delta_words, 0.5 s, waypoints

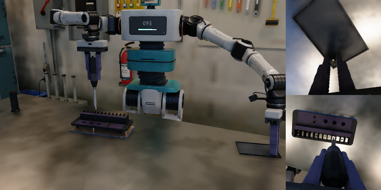R -224 254 1109, 0 100 0, -97 0 25, 33. L 495 475 827, 3 99 -15, 61 10 78, 15. Base. Camera 495, 0 29 96, 100 0 0

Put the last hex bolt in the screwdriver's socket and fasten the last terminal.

R up 2 close 33 L right 0 tipaway 0 close 15 B500500500
